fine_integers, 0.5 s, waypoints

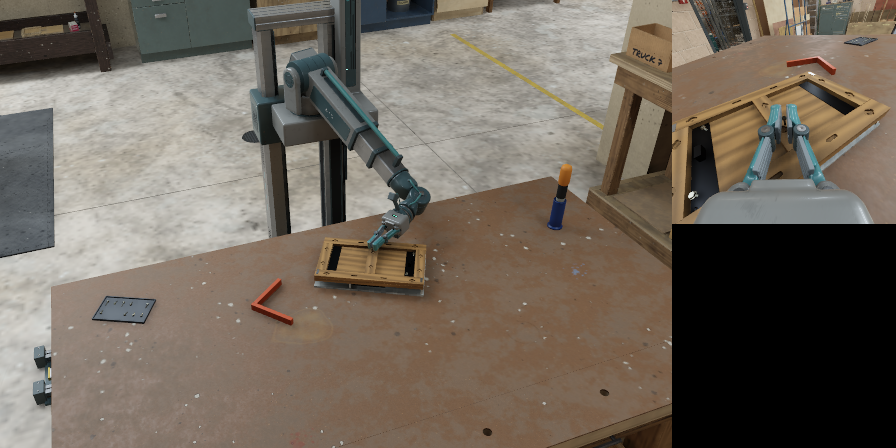R 682 2 72, 53 -83 -16, -85 -53 -5, 6. Base. Camera 2134 -567 1209, -79 25 -56, 31 95 -2
68221,181,7228,17514,-10234,15312,598,0,0,0

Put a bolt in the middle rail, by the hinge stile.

67962,556,6108,17516,-10236,15308,29,-24,71,-3
